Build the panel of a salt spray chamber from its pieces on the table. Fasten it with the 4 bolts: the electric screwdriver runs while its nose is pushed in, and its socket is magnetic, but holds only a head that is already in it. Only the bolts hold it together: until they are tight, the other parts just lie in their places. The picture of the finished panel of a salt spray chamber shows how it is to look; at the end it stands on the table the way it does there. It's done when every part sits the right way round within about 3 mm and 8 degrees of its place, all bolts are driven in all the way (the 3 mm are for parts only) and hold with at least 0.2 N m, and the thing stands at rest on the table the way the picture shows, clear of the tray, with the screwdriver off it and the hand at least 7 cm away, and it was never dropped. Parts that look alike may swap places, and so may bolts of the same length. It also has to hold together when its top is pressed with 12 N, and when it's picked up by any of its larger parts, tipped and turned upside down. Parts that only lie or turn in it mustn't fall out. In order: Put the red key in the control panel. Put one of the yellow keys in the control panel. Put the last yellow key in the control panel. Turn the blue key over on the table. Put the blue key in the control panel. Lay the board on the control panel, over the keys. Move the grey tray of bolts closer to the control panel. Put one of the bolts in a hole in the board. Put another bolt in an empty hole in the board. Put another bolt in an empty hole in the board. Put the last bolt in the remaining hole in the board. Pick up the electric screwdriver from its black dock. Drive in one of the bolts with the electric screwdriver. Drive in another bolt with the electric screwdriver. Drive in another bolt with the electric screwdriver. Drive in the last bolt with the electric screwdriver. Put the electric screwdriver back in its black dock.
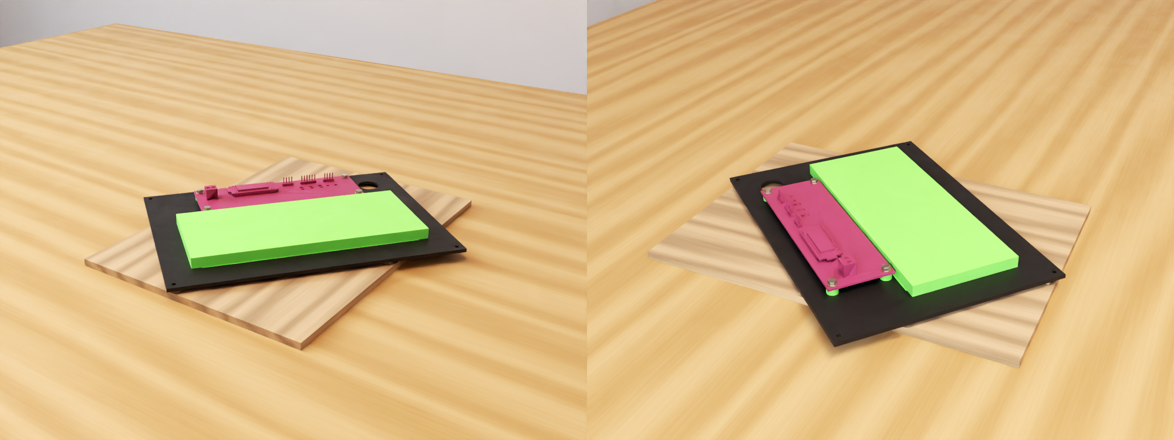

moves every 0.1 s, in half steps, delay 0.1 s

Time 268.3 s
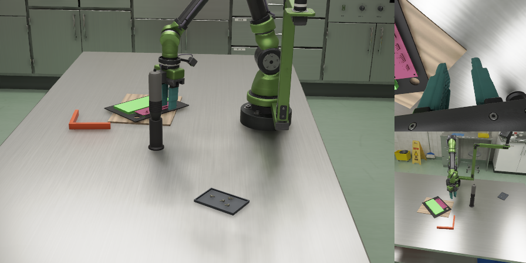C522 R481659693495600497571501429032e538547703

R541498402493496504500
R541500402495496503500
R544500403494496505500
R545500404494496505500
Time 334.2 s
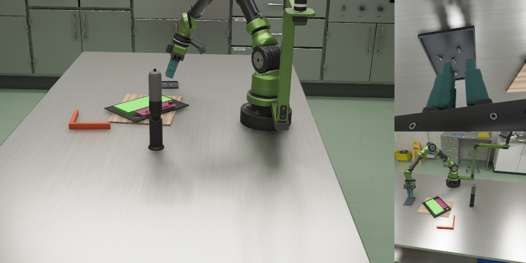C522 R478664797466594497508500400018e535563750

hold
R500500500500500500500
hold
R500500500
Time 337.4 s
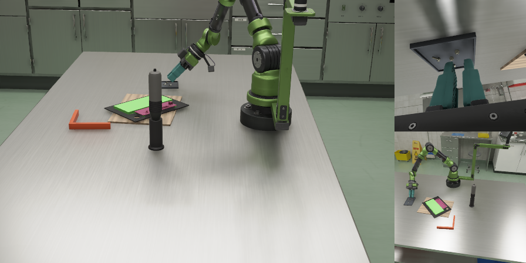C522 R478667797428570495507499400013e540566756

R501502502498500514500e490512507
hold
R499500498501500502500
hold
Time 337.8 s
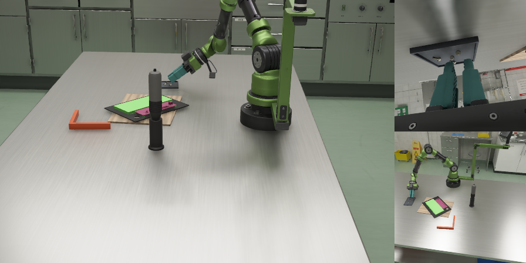C522 R478668797421561494507499400013e539569759

hold
hold
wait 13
R500508500
R497516499
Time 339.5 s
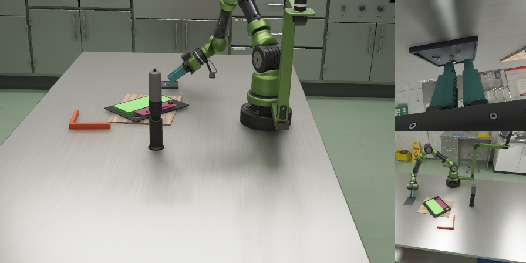C522 R478668797421561494507500400013e539569758

R497518499
R497514499499500503497
R498508501499500503496
R500504500500500500509
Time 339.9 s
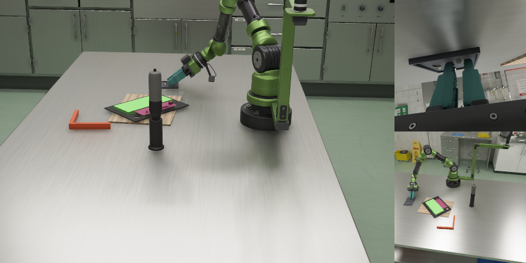C522 R478671797420560494507499400013e538571760

hold
R500500500500500500497
R500500500500500500497
hold
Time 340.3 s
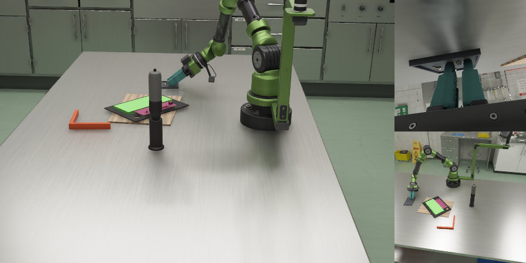C522 R478671797420560494507500400012e538572761

hold
R500500500500500500497
hold
hold
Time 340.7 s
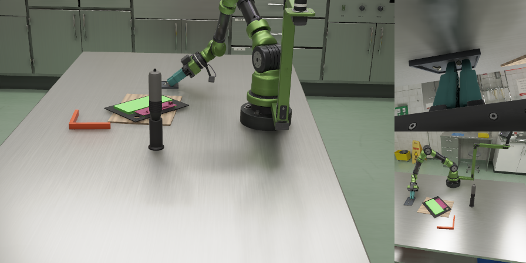C522 R478671797420560494507500400007e538572761

hold
hold
R500500500500500500509
hold
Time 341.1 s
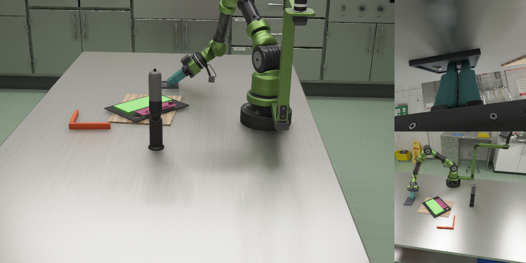C522 R478671797420560494507500400005e538572761

hold
hold
hold
hold
hold
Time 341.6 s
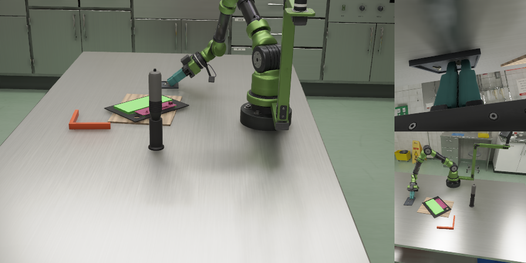C522 R478671797420560494507500400006e538572761

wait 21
R499496498
R498482492502496495500e486484478
R497466481502488487500e472472458
R489460454504474478500e464462440
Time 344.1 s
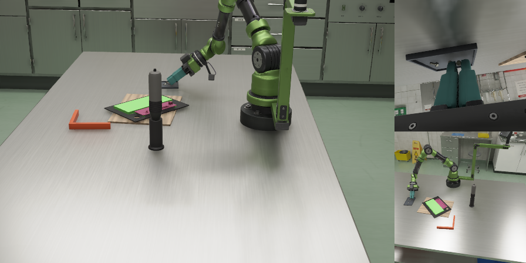C522 R478670796421561494508500400006e537570759

R481466424505464470500
R475478405508462469500
R474488398511462469500
R473494397513462468500
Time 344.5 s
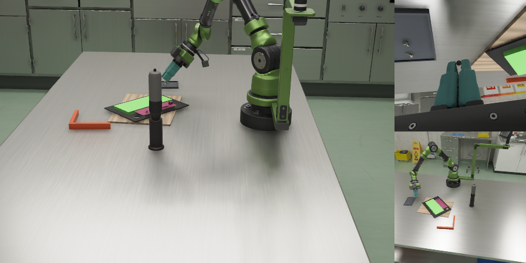C522 R473662779441578479534500406006e530562745

R476498397516460467500
R477500399521456467500
R477500404525452467500
R477500408529452469500
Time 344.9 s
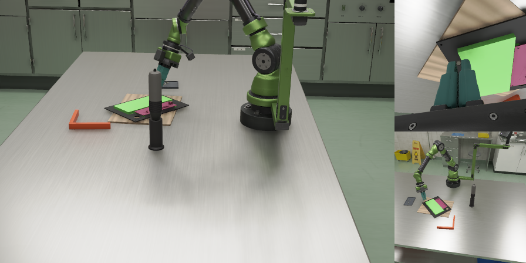C522 R468662757469592476562500421006e525557730

R477500408531452473500e473498422
R474498407531454477500
R472498407532456479500
R469500406529462483500
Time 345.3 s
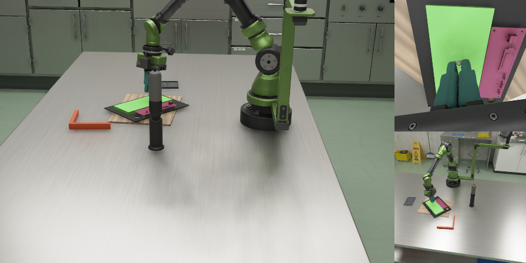C522 R462662737494600492585501448006e519556714

R467502407528466488500
R470506412527468491500
R474508423525468492500
R480512445521472493500
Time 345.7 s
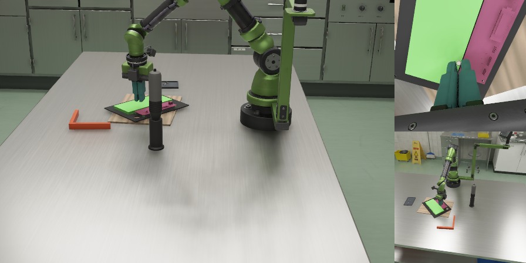C522 R455662718503599513596500471006e515559699

R487516466519478497500
R494516485511486499500
R497514495506492499500
R499510498
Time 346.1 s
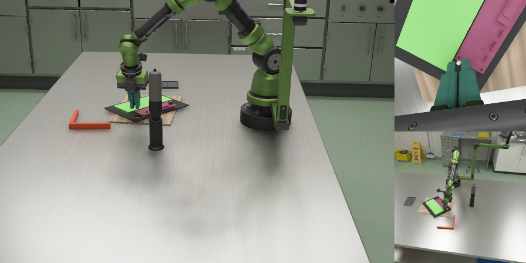C522 R453665712504597525599500485006e512562691

R500506500
hold
hold
hold
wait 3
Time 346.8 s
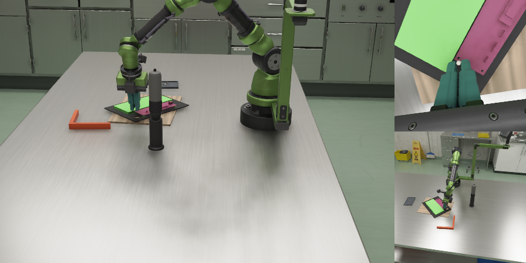C522 R453667712504597526599500486006e511563690

R500502500
hold
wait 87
R500502504
R500504509
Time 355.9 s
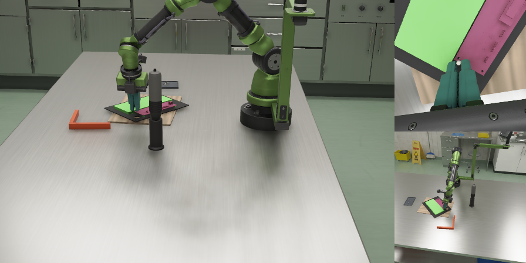C522 R453667712504597526599500486006e511563690

R500506509
R500506504
hold
hold
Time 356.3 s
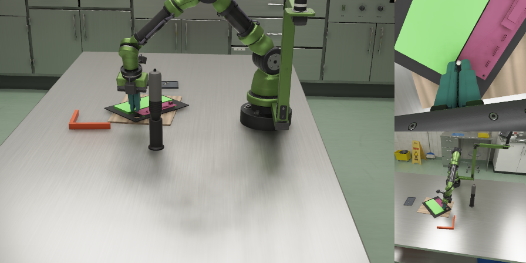C522 R453668713504597526599500486006e511564690

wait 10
R500502500499500503500
hold
R500502500
R500502500
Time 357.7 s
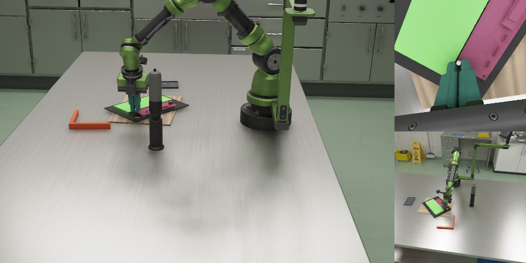C522 R453668713502597526599501486006e511563691

R500502500497500499500
R500504500
R500504500
hold
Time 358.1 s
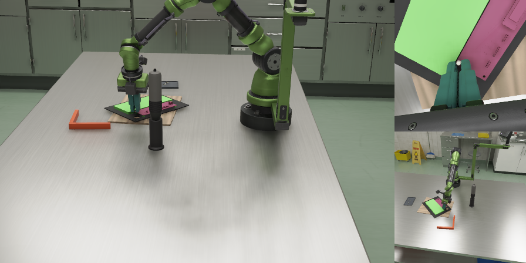C522 R453669713503597524599501486006e511564691

hold
hold
hold
Re499496523
hold
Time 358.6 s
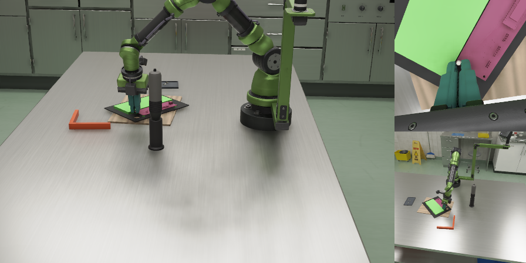C522 R453669713503597524599501486006e511564691

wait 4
R500500500500500500515
R500500500500500500505
hold
hold
